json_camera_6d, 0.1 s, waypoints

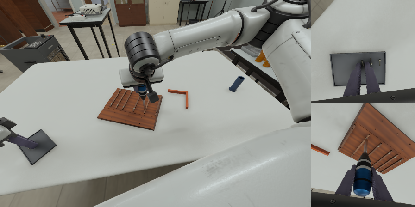R -62 -67 469, -13 14 98, -97 19 -16, 37. L -559 185 467, 0 64 77, -90 -34 29, 12. Base. Head -20 50. Camera 492, 0 -64 -77
{"right": {"position": [-0.062, -0.067, 0.469], "rotation": [0.210, 0.971, -0.111, -0.969, 0.192, -0.159], "gripper": 0.037}, "left": {"position": [-0.559, 0.185, 0.467], "rotation": [-0.442, 0.690, -0.573, -0.897, -0.338, 0.285], "gripper": 0.012}, "base": [0.000, 0.000, 0.000], "head": [-0.348, 0.874]}

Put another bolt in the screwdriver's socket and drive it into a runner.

{"right": {"position": [-0.062, -0.068, 0.469], "rotation": [0.211, 0.971, -0.111, -0.968, 0.191, -0.163], "gripper": 0.027}, "left": {"position": [-0.558, 0.185, 0.468], "rotation": [-0.445, 0.692, -0.569, -0.896, -0.340, 0.286], "gripper": 0.000}, "base": [0.000, 0.000, 0.000], "head": [-0.345, 0.876]}
